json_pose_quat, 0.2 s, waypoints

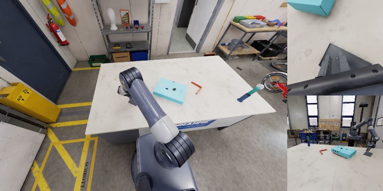R 585 150 55, 28 -53 -80, -96 -18 -22, 22. Base. Head -6 54. Camera 15 147 842, 58 -6 -81, -10 -99 0
{"arm": {"position": [0.585, 0.150, 0.055], "rotation": [0.112, 0.707, -0.632, 0.297], "gripper": 0.022}, "base": [0.000, 0.000, 0.000], "head": [-0.103, 0.941]}

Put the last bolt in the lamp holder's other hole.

{"arm": {"position": [0.583, 0.153, 0.056], "rotation": [0.132, 0.745, -0.548, 0.358]}}
